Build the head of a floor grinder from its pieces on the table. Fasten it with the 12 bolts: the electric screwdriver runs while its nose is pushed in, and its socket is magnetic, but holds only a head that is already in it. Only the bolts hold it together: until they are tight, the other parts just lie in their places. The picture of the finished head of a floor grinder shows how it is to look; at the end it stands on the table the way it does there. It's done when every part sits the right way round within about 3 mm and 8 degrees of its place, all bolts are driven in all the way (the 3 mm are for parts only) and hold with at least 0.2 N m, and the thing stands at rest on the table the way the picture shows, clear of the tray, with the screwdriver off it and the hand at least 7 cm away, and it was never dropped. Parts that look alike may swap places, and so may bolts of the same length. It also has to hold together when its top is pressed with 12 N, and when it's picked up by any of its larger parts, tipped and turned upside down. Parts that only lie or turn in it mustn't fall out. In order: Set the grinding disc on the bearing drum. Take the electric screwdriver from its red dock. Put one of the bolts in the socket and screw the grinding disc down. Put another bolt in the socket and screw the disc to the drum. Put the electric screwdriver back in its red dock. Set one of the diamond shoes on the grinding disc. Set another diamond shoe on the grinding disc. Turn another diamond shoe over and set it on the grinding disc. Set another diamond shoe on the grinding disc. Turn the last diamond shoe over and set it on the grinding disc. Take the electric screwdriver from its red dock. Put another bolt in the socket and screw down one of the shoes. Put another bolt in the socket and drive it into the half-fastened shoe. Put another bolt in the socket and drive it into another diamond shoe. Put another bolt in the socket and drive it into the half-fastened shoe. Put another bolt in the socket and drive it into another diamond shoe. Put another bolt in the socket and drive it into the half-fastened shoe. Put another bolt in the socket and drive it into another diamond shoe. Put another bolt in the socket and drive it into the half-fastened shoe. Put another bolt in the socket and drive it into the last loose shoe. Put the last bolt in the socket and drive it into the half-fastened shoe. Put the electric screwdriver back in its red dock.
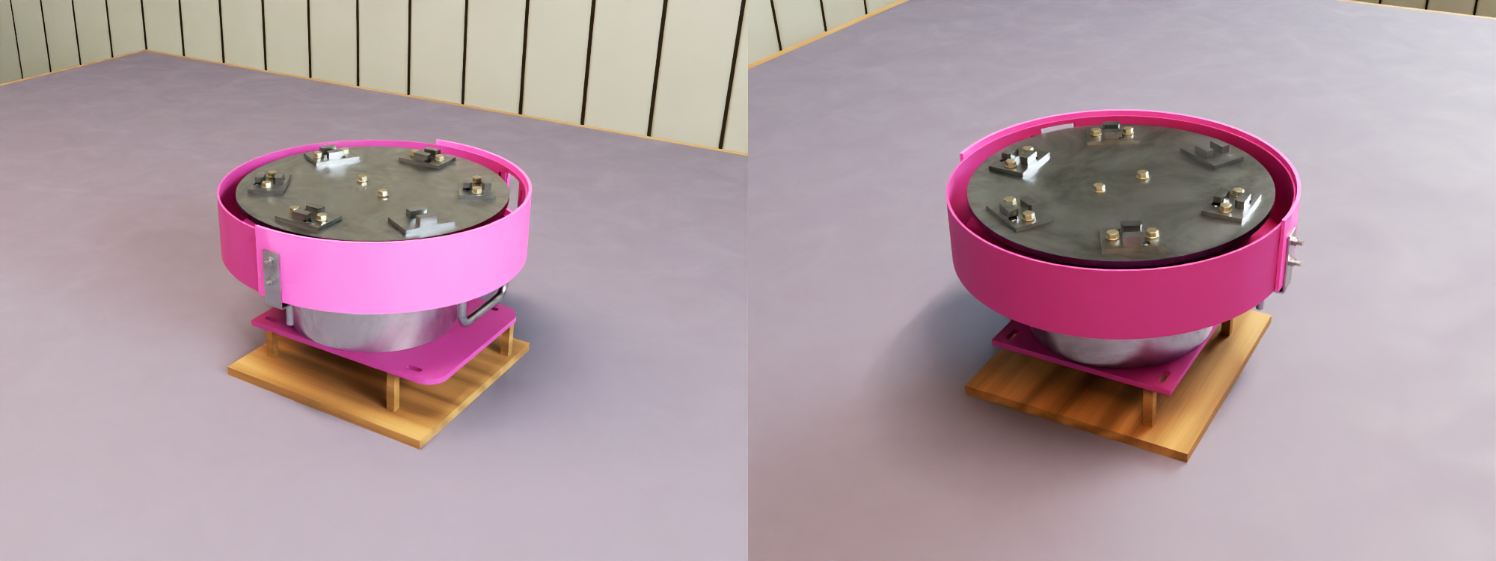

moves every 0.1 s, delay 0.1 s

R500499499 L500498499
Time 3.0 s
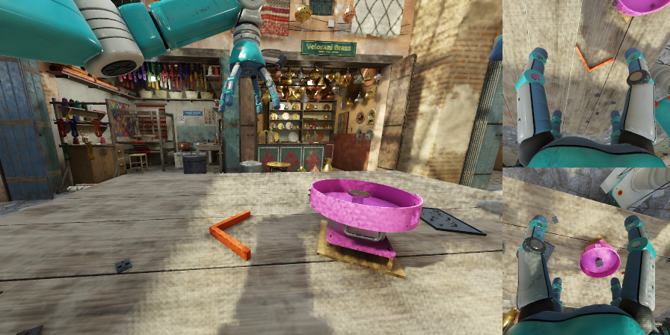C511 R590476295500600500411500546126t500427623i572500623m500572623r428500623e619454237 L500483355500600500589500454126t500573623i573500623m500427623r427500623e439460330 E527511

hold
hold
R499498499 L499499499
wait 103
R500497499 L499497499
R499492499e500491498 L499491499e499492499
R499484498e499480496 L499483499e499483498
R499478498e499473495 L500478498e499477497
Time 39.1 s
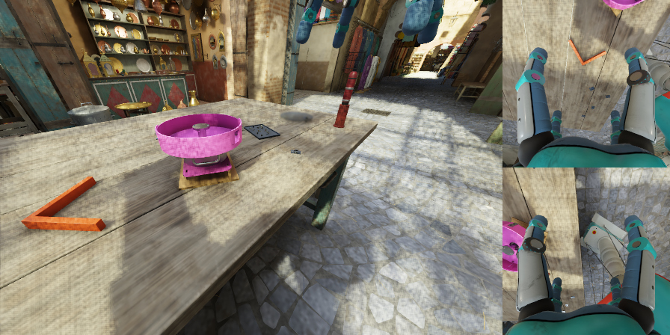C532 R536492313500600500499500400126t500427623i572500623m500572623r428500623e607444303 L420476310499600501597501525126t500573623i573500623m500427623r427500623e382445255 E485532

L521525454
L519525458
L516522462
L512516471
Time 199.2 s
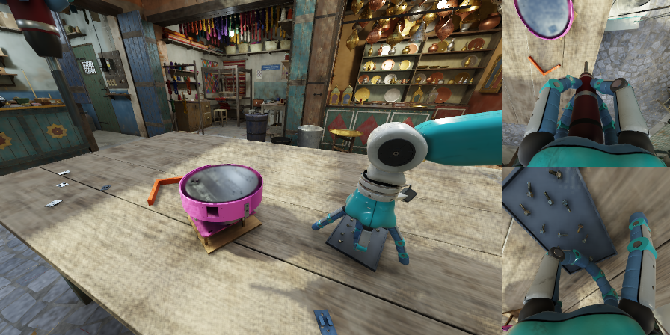C525 R558574314500600500450500413000t500496611i578500621m500507611r415500618e612497271 L443477309500600500555500417022t500517623i518500622m500482622r481500622e380445281 E507525

Rm500488491 Lt499477486i467498475m496535474r536498472
Lt499477486i467498475m496535474r536498472
Lt499477486i467498475m496535474r536498472
Lt499477486i467498475m496535474r536498472
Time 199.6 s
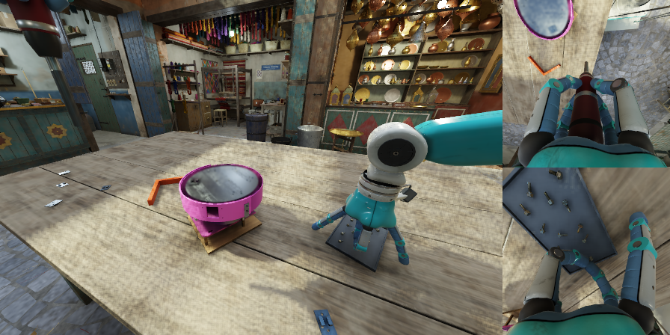C525 R558574314500600500450500413000t500496611i578500621m500507611r415500618e612497271 L443477309500600500555500417022t500517623i518500622m500482622r481500622e380445281 E507525

Lt499477486i467498475m496535474r536498472
Lt499477486i467498475m496535474r536498472
Lt499477486i467498475m496535474r536498472
Lt499477486i467498475m496535474r536498472
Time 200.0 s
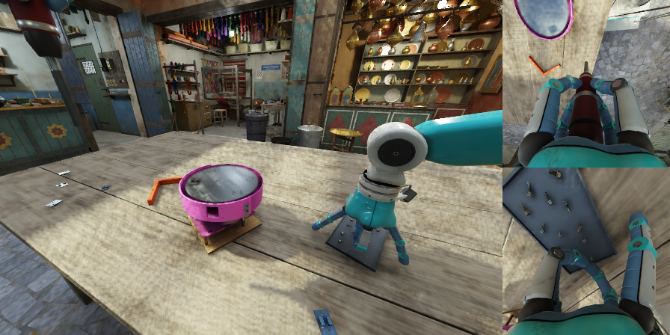C525 R558574314500600500450500413000t500496611i578500621m500507611r415500618e612497271 L443477309500600500555500417022t500517623i518500622m500482622r481500622e380445281 E507525

Lt499477486i467498475m496535474r536498472
Lt499477486i467498475m496535474r536498472
Lt499477486i467498475m496535474r536498472
Lt499477486i467498475m496535474r536498472
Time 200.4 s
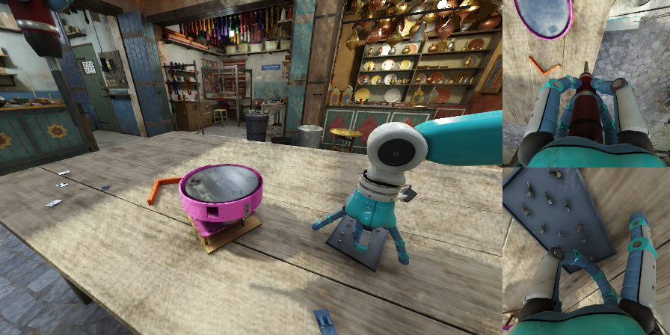C525 R558574314500600500450500413000t500496611i578500621m500507611r415500618e612497271 L443477309500600500555500417022t500517623i518500622m500482622r481500622e380445281 E507525

Lt499477486i467498475m496535474r536498472
Lt499477486i467498475m496535474r536498472
Lt499477486i467498475m496535474r536498472
Lt499477486i467498475m496535474r536498472
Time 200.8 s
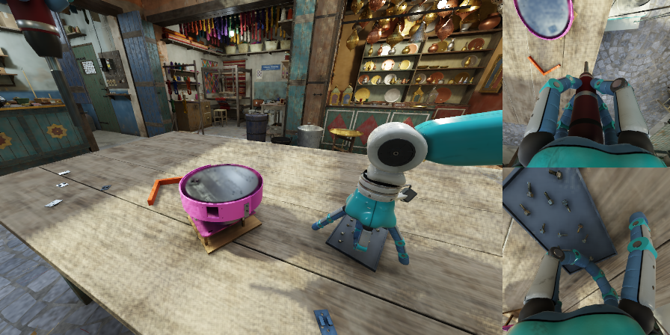C525 R558574314500600500450500413000t500496611i578500621m500507611r415500618e612497271 L443477309500600500555500417022t500517623i518500622m500482622r481500622e380445281 E507525

Lt499477486i467498475m496535474r536498472
Lt499477486i467498475m496535474r536498472
Lt499477486i467498475m496535474r536498472
Lt499477486i467498475m496535474r536498472
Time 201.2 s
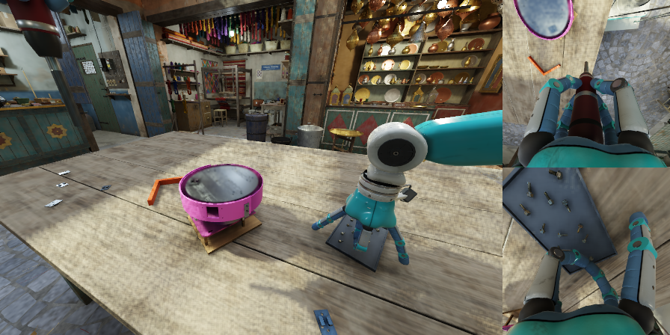C525 R558574314500600500450500413000t500496611i578500621m500507611r415500618e612497271 L443477309500600500555500417022t500517623i518500622m500482622r481500622e380445281 E507525

Lt499477486i467498475m496535474r536498472
Lt499477486i467498475m496535474r536498472
Lt499477486i467498475m496535474r536498472
Lt499477486i467498475m496535474r536498472
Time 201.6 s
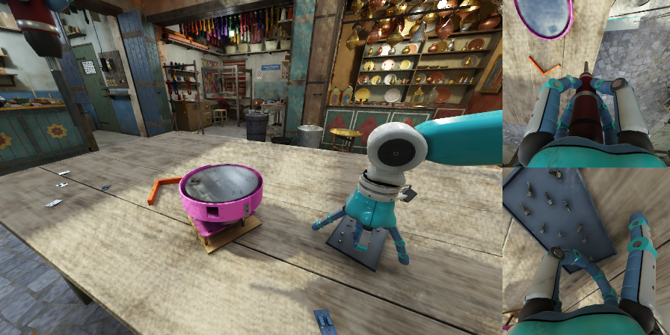C525 R558574314500600500450500413000t500496611i578500621m500507611r415500618e612497271 L443477309500600500555500417022t500517623i518500622m500482622r481500622e380445281 E507525

Lt499477486i467498475m496535474r536498472
Lt499477486i467498475m496535474r536498472
Lt499477486i467498475m496535474r536498472
Rt500507495 Lt499477486i467498475m496535474r536498472
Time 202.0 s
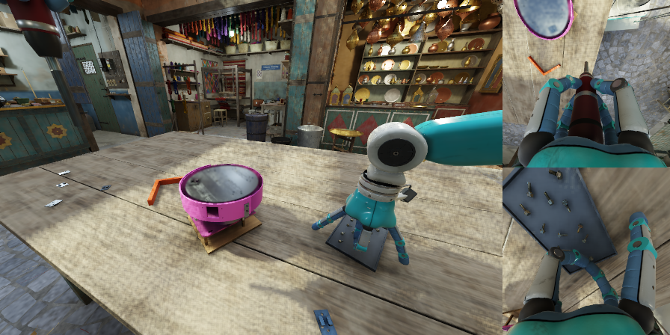C525 R558574314500600500450500413000t500496611i578500621m500507611r415500618e612497271 L443477309500600500555500417022t500517623i518500622m500482622r481500622e380445281 E507525

Lt499477486i467498475m496535474r536498472
Lt499477486i467498475m496535474r536498472
Rt500507494m500488490 Lt499477486i467498475m496535474r536498472
Lt499477486i467498475m496535474r536498472
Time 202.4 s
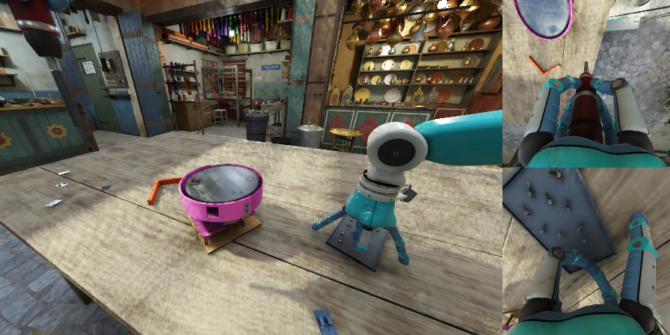C525 R558574314500600500450500413000t500496611i578500621m500507611r415500618e612497271 L443477309500600500555500417022t500517623i518500622m500482622r481500622e380445281 E507525

Lt499477486i467498475m496535474r536498472
R500497499500501500500 L501498499t499477486i467498475m496535474r536498472
R500493499500504500500 L503499499500498499500t499477486i467498475m496535474r536498472
R499489499500511500500 L507501498500495498500t499477486i467498475m496535474r536498472
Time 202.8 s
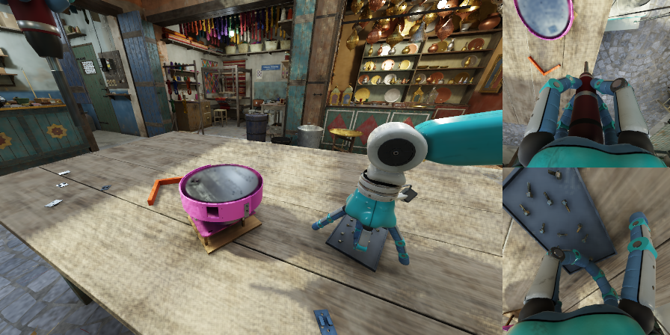C525 R558573314500600500449500414000t500496611i578500621m500507611r415500618e612497271 L444477309500600500555500417022t500517623i518500622m500482622r481500622e381445281 E507525

R498488499500522500500 L512504496500492496500t499477486i467498475m496535474r536498472
R498488498500534500500 L516506496500490495500t499478486i467498475m496535474r536498472
R498489496500545500500 L518507497499488494500t499478486i467498475m496535474r536498472
R498492495500551500500 L520508497499487494500t499477486i467498475m496535474r536498472
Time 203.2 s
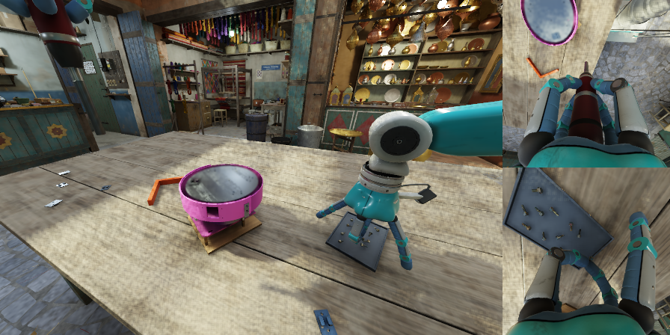C525 R557569314500600500419500441000t500496611i578500621m500507611r415500618e613497271 L450480308506600500566496425022t500517623i518500622m500482622r481500622e381446282 E507525

R497493495500553500500 L520509497499486494500t499478487i467498476m496535474r536498472
R497493496500553500500 L520510497498486494500t499478487i467498476m496535474r536498472
R497493496500554500500 L520510496498487494500t499478487i467498476m496535474r536498472
R497493495500554500500 L521509496498487493500t499478487i467498476m496535474r536498472
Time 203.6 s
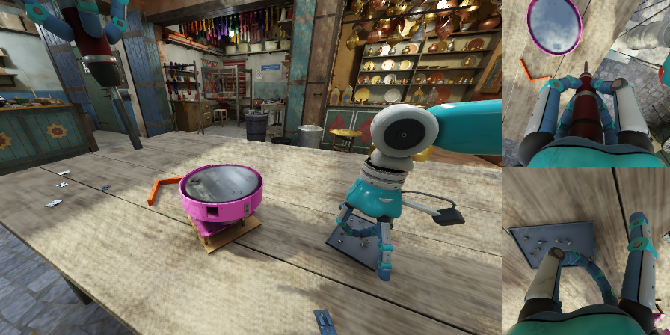C525 R556566312500600500402500518000t500496611i578500621m500507611r415500618e614500269 L459486307515599500579487440022t500517623i518500622m500482622r481500622e383448285 E507525

R497492495500554500500 L521508496498487493500t499478487i467498476m496535474r536498472
R498493495500554500500 L520508497497487494500t499478487i467498476m496535474r536498472
R498493496500554500500 L520508497497487494500t499478487i467498476m496535474r536498472
R498493496500553500500 L521509497496486493500t499478487i467498476m496535474r536498472
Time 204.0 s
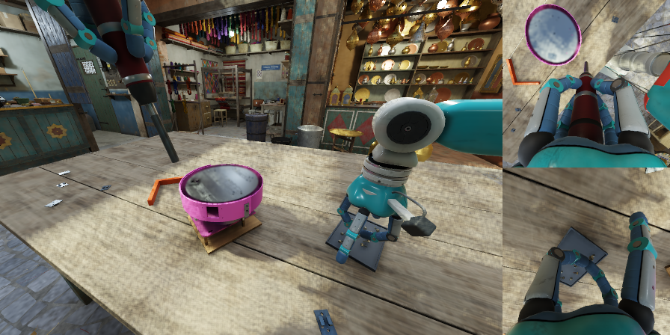C525 R555564310500600500447500585000t500496611i578500621m500507611r415500618e614504267 L468491306525597500588477458022t500517623i518500622m500482622r481500622e386451288 E507525

R498492495499549502500 L521510497496487493500t499478487i467498476m496535474r536498472e506504506
R498492495499541505500 L521510498496487494500t499478487i467498476m496535474r536498472
R498491495499528509500 L521508497496487494500t499478487i467498476m496535474r536498472
R498490495499517512500 L522508497495488493500t499478487i467498476m496535474r536498472
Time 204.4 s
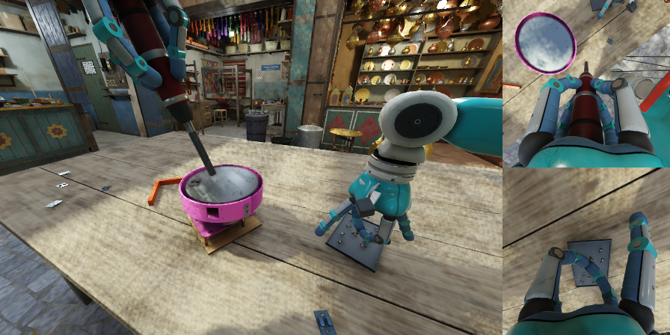C525 R554562308495600500511501599000t500496611i578500621m500507611r415500618e614509265 L478496305534594500592467478022t500517623i518500622m500482622r481500622e389453291 E507525

R498490495499508516500 L521509497495488493500t499478487i467498476m496535474r536498472
R498491495500502518500e517504482 L520509497495488494500t499478487i467498476m496535474r536498472
R498490494500500519500 L520509497495488494500t499478487i467498476m496535474r536498472
R498490494500499519500 L520508497494488494500t499478487i467498476m496535474r536498472
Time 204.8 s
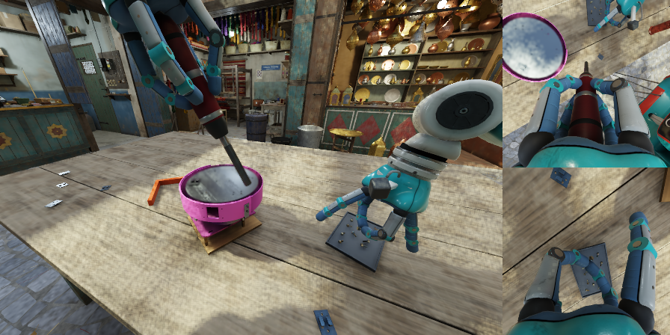C525 R553558306471596500521506598000t500496611i578500621m500507611r415500618e620511257 L488501304543590500590457499022t500517623i518500622m500482622r481500622e393457294 E507525

R498490495500499518500 L520508496494488493500t499478487i467498476m496535474r536498472
R498491496500500518500 L520508496494488493500t499478487i467498476m496535474r536498472e508506505
R498492496500500519500 L520509496493488494500t499478487i467498476m496535474r536498472
R498492495501500519500 L521508496493488494500t499478487i467498476m496535474r536498472
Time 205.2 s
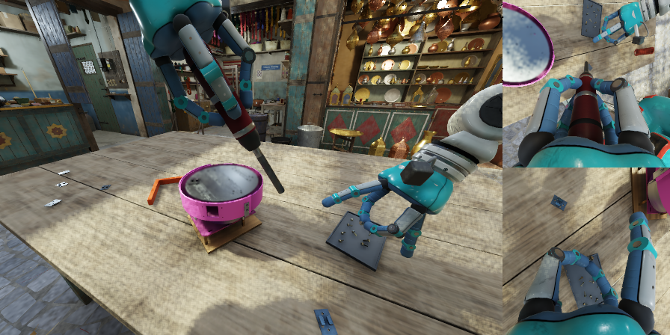C525 R551553305445584500518512598000t500496611i578500621m500507611r415500618e625513249 L497505303552585500584449519022t500517623i518500622m500482622r481500622e397460297 E507525

R498492495501500519500 L522509496493489494500t499478487i467498476m496535474r536498472
R498494494500500518500 L523512496493490494500t499478487i467498476m496535474r537498472
R497493495500500517500 L526514496494492495500t499478487i467498476m496535474r537498472
R497493496500500514500 L528514496496495496500t499478487i467498476m496535474r536498472
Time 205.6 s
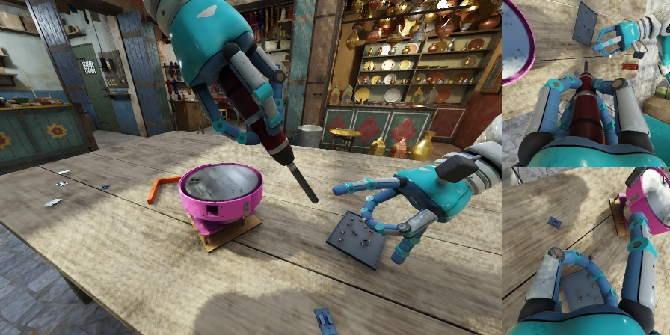C525 R550550303424565501514516598000t500496611i578500621m500506611r415500618e627519241 L508511302559581500574445538022t500517623i518500622m500482622r482500622e403465301 E507525

R498495497500500510500 L529513496498497498500t499478487i467498476m496535474r535498473
R499496497500500507500 L527509498t499478487i467498476m496535474r536498473
L522502500t499478487i467498476m496535474r536498472
L517498501t499478487i467498476m496535474r536498472
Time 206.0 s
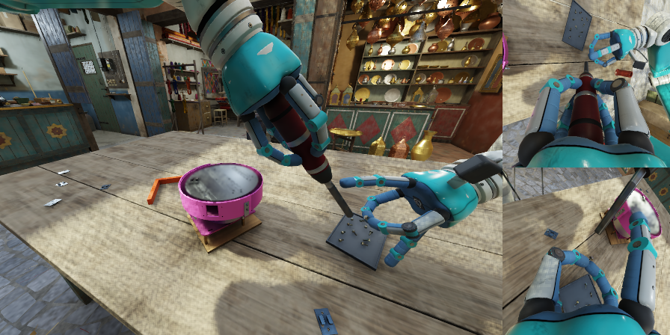C525 R549548301416554501512517598000t500496611i578500621m500506611r415500618e625523236 L520516301561579500572445543022t500517623i518500622m500482622r482500622e414470305 E507525

L511497501t499478487i467498476m496535474r536498473
L506497500t499478487i467498476m496535474r536498473
Lt499478487i467498476m496535474r536498473
L500497499t499478486i467498475m496535473r536498472
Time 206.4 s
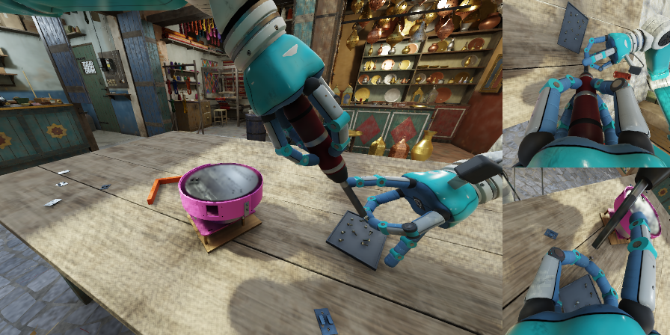C525 R549548302416554501512517598000t500496611i578500621m500506611r415500618e625524236 L525516301561579500572445543022t500517623i518500622m500482622r482500622e420471306 E507525

Lt499478486i467498475m496535473r536498472
Lt499478487i467498476m496535474r536498473
Lt499478487i467498476m496535474r536498473
Lt499478487i467498476m496535474r536498473
Lt499478487i467498476m496535474r536498473
Lt499478487i467498476m496535474r536498473
Rt500506495 Lt499478486i467498475m496535473r536498472
Lt499478486i467498475m496535473r536498472
Lt499478487i467498476m496535474r536498473
Lt499478487i467498476m496535474r536498473
Lt499478487i467498476m496535474r536498473
Lt499478487i467498476m496535474r536498473
Lt499478486i467498475m496535473r536498472
Lt499478486i467498475m496535473r536498472
Lt499478487i467498476m496535474r536498473
Lt499478487i467498476m496535474r536498473
Lt499478487i467498476m496535474r536498473
Lt499478487i467498476m496535474r536498473
Lt499478486i467498475m496535473r536498472
Lt499478486i467498475m496535473r536498472
Lt499478487i467498476m496535474r536498473
Lt499478487i467498476m496535474r536498473
Lt499478487i467497476m496535474r536498473
Lt499478487i467497475m496535473r536498472
Lt499478487i467497475m496535473r536498472
Lt499478487i467497476m496535474r536498473
Lt499478487i467497476m496535474r536498473
Lt499478487i467497476m496535474r536498473
Lt499478487i467497475m496535473r536498472
Lt499478487i467497475m496535473r536498472
Lt499478487i467497476m496535474r536498473
Lt499478487i467497476m496535474r536498473
Lt499478487i467497476m496535474r536498473
Lt499478487i467497475m496535473r536498472
Lt499478487i467497475m496535473r536498472
L500498499505507500500t499478487i467497475m496535473r536497472
L500499500513516500500t499478487i467497476m496535474r536497473e501495500
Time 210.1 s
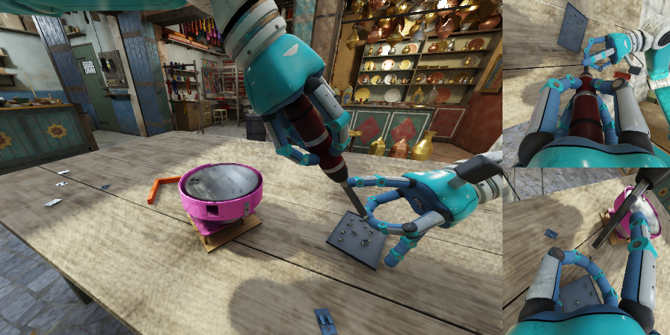C525 R549548302416554501512517598000t500496611i578500621m500506611r415500618e625524236 L525516301561579500572444541022t500517623i518500622m500482622r482500622e420471306 E507525

L501499500520526499500t499478487i467497476m496535474r536497473
L501498499525533499500t499478487i467497475m496535473r536497472
L501499499528536500500t499478487i467497475m496535473r536497472
L501499499528537500500t499478487i467497476m496535474r536497473
